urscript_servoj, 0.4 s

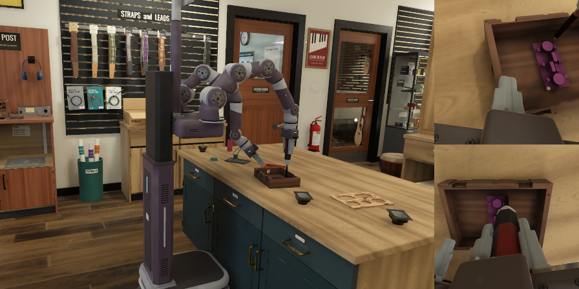R joints 1 43 25 78 0 34 0, 513 -199 175, 0 0 -100, -2 -100 0, 31. L joints -32 43 59 77 0 -43 0, 448 -53 78, 60 -37 -71, -53 -85 0, 0. Torso joints 794. Base. Camera -629 -1669 554, 43 88 -19, 90 -43 3
servoj([0.0215, 0.7431, 0.4348, 1.3588, 0.0040, 0.6008, -0.0059]) # right
rq_move(170) # right
servoj([-0.5589, 0.7434, 1.0318, 1.3410, 0.0081, -0.7577, 0.0002]) # left
rq_move(255) # left
set_torso([0.794])
set_base([0.000, 0.000, 0.0000])

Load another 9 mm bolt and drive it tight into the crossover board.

servoj([0.0194, 0.7470, 0.4369, 1.3579, 0.0039, 0.5949, -0.0044]) # right
rq_move(254) # right
servoj([-0.5585, 0.7438, 1.0321, 1.3407, 0.0065, -0.7586, 0.0017]) # left
set_base([0.000, 0.000, 0.0001])
